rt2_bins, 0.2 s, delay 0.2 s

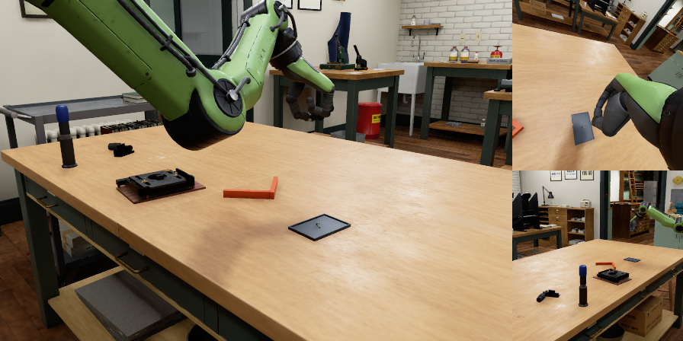R 565 -409 227, 12 10 -99, 36 -93 -5, 0, tips 18 41 106, 19 54 108, 7 44 70, -10 41 63. Base. Camera -292 -583 389, 91 31 -29, 32 -95 -1

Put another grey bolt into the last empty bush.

0 137 142 128 132 127 137 255 128 128 128 128 128 128 128 128 128 128 128 128 128 128 142
